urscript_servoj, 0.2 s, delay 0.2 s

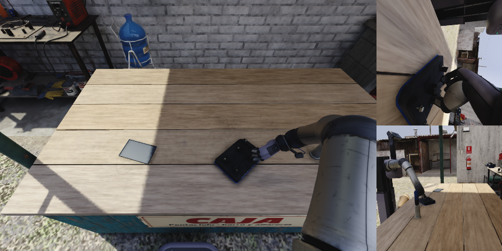R joints 108 31 -9 68 -138 76 -21, 484 -277 48, 47 40 -79, -65 76 0, 0, tips 15 33 90, 16 45 92, 5 37 56, -8 35 50. Torso joints 753. Base. Head 0 50. Camera 128 -2 662, 64 0 -77, 0 -100 0
servoj([1.8841, 0.5431, -0.1631, 1.1942, -2.4121, 1.3240, -0.3669])
rq_move(255)
set_thumb([0.015, 0.033, 0.090])
set_index([0.016, 0.045, 0.092])
set_middle([0.005, 0.037, 0.056])
set_ring([-0.008, 0.035, 0.050])
set_torso([0.753])
set_base([0.000, 0.000, 0.0000])
set_head([-0.0005, 0.8712])

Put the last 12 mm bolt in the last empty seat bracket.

servoj([1.8659, 0.5447, -0.1583, 1.1826, -2.4080, 1.3228, -0.3726])
set_thumb([0.015, 0.035, 0.089])
set_index([0.016, 0.043, 0.090])
set_base([0.000, 0.000, 0.0002])
